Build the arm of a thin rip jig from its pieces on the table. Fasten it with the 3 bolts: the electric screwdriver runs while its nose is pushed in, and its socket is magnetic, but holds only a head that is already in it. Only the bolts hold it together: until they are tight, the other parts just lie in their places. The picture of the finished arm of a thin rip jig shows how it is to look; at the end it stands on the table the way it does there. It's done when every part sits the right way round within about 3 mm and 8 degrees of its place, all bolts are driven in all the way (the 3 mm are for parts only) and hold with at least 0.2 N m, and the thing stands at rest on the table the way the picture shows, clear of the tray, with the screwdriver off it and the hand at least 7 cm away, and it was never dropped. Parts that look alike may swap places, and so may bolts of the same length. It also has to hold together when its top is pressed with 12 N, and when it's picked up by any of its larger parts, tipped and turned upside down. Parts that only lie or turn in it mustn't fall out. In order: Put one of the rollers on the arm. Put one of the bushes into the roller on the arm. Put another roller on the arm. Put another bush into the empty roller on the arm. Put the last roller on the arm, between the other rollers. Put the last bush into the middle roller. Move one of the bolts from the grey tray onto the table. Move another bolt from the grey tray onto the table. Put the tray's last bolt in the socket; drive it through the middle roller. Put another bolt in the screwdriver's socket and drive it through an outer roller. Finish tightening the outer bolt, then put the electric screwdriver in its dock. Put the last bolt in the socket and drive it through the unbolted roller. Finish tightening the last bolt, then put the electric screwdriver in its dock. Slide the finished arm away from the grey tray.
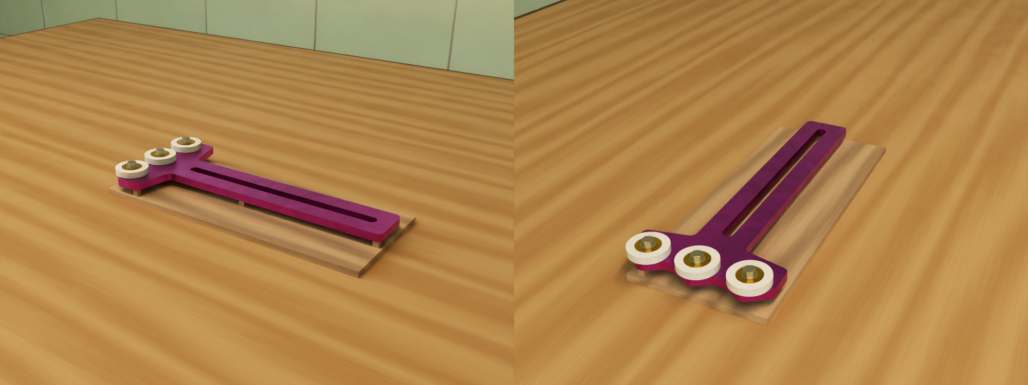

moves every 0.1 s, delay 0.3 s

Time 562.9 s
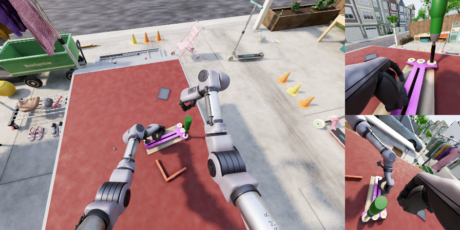C558 R516649353498600499401498515000t515548621i521554626m505546622r488543556l472540551e539614275 L482711344550586490459513410005t516468608i522439610m505456574r489460566l473462560e448637256 E500558

R502502492i502518498m500515499r500499504
R502502492i501507499
R503501492l500500501
R503501491m500501500 Lt499501500
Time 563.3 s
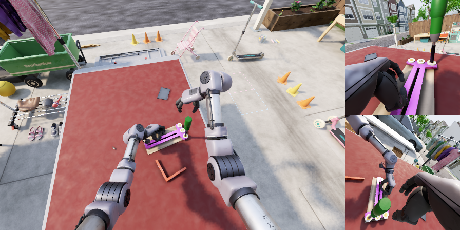C558 R517648350498600499401498515058t515511625i524583626m505585626r489541565l473538558e539617273 L482711344550586490459513410005t516468608i522439610m505456574r489460566l473462560e448637256 E500558

R502501492t500499500
R502502492
R502501492
R502501492
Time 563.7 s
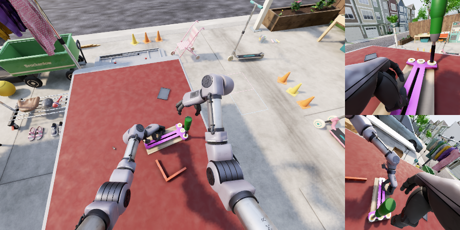C558 R518649346498600499401498515068t515506625i524588626m505588625r489540566l473538559e538621270 L482711344550586490459513410005t515468608i522439610m505456574r489460566l473462560e448637256 E500558

R502501493
R501501494
R501501496 Lt500501501
R500500498
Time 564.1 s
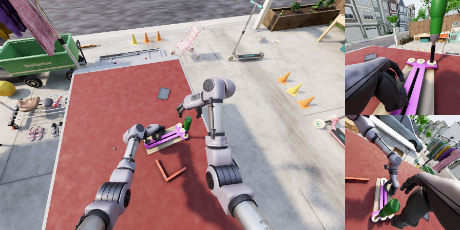C558 R519649343498600499401498515068t515505625i524588626m505588625r489540566l473538559e538624267 L482711344550586490459513410005t515468608i522439610m505456574r489460566l473462560e448637256 E500558

R500500499
hold
R500500500
hold
